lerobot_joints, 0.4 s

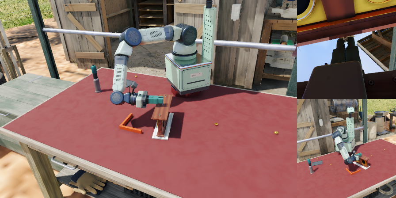R joints -10 78 26 79 34 92 34, 282 304 162, -91 41 -5, -41 -91 -1, 6. Camera 602 1270 760, -22 -84 -50, -95 29 -7
{"j1.pos": -10.4, "j2.pos": 77.8, "j3.pos": 25.9, "j4.pos": 78.7, "j5.pos": 34.5, "j6.pos": 91.8, "j7.pos": 34.2, "grip.pos": 6}

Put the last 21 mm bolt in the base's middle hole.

{"j1.pos": -10.5, "j2.pos": 78.4, "j3.pos": 25.7, "j4.pos": 78.2, "j5.pos": 34.3, "j6.pos": 91.8, "j7.pos": 34.0, "grip.pos": 0}
